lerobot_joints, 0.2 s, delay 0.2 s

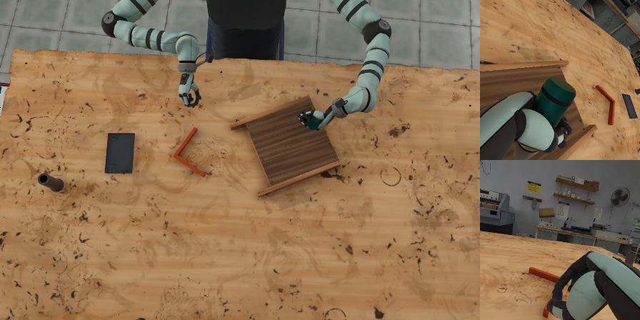R joints 71 66 -44 130 50 -97 144, 616 -153 103, 52 42 -74, 81 -50 29, 0, tips 15 33 90, 16 42 91, 5 37 58. L joints 82 68 -40 74 -81 84 -139, 658 198 157, -29 -93 -23, -73 6 69, 0, tips 12 -41 100, 18 -39 101, 4 -30 97. Torso joints 82. Base. Camera 1153 14 1466, -25 -1 -97, -5 100 1
{"right_j1.pos": 71.2, "right_j2.pos": 65.5, "right_j3.pos": -44.0, "right_j4.pos": 129.9, "right_j5.pos": 49.6, "right_j6.pos": -96.6, "right_j7.pos": 144.1, "right_grip.pos": 0, "right_thumb_x.pos": 15.1, "right_thumb_y.pos": 33.0, "right_thumb_z.pos": 89.9, "right_index_x.pos": 16.2, "right_index_y.pos": 41.7, "right_index_z.pos": 90.7, "right_middle_x.pos": 5.4, "right_middle_y.pos": 36.9, "right_middle_z.pos": 57.9, "left_j1.pos": 82.1, "left_j2.pos": 67.6, "left_j3.pos": -40.2, "left_j4.pos": 73.8, "left_j5.pos": -81.5, "left_j6.pos": 84.3, "left_j7.pos": -139.2, "left_grip.pos": 0, "left_thumb_x.pos": 12.1, "left_thumb_y.pos": -41.3, "left_thumb_z.pos": 100.2, "left_index_x.pos": 18.3, "left_index_y.pos": -39.0, "left_index_z.pos": 101.3, "left_middle_x.pos": 3.9, "left_middle_y.pos": -29.8, "left_middle_z.pos": 97.1, "t1.pos": 82.4, "forward.pos": 0.0, "left.pos": 0.0, "turn_left.pos": 0.0}

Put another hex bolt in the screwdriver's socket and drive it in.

{"right_j1.pos": 71.1, "right_j2.pos": 65.6, "right_j3.pos": -44.0, "right_j4.pos": 129.9, "right_j5.pos": 49.6, "right_j6.pos": -96.5, "right_j7.pos": 144.1, "right_grip.pos": 1, "right_thumb_x.pos": 15.1, "right_thumb_y.pos": 33.8, "right_thumb_z.pos": 89.6, "right_index_x.pos": 16.1, "right_index_y.pos": 40.4, "right_index_z.pos": 90.0, "right_middle_x.pos": 5.3, "right_middle_y.pos": 37.0, "right_middle_z.pos": 58.3, "left_j1.pos": 82.3, "left_j2.pos": 67.7, "left_j3.pos": -40.4, "left_j4.pos": 73.9, "left_j5.pos": -81.6, "left_j6.pos": 84.4, "left_j7.pos": -139.1, "left_grip.pos": 0, "left_thumb_x.pos": 21.3, "left_thumb_y.pos": -53.2, "left_thumb_z.pos": 94.3, "left_index_x.pos": 15.7, "left_index_y.pos": -24.9, "left_index_z.pos": 93.2, "left_middle_x.pos": 3.8, "left_middle_y.pos": -26.8, "left_middle_z.pos": 94.9, "t1.pos": 82.5, "forward.pos": 0.0, "left.pos": 0.0, "turn_left.pos": 0.0}
